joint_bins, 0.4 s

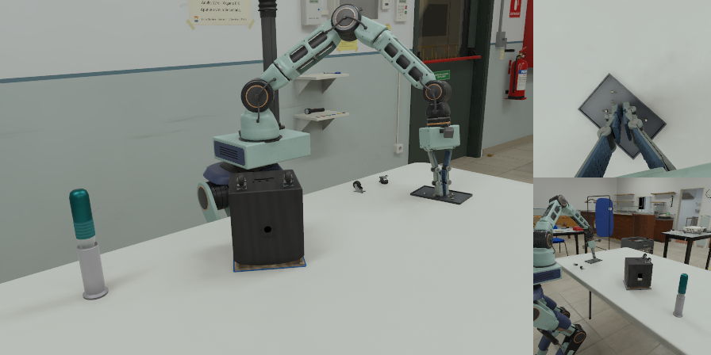R joints -51 49 -28 88 19 41 42, 551 276 785, 17 -7 -98, -38 -92 0, 6. Torso joints 279. Base. Camera 1296 -863 1216, -79 55 -28, 58 81 -5

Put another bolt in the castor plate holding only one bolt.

138 116 131 131 127 135 117 10 128 128 128 128
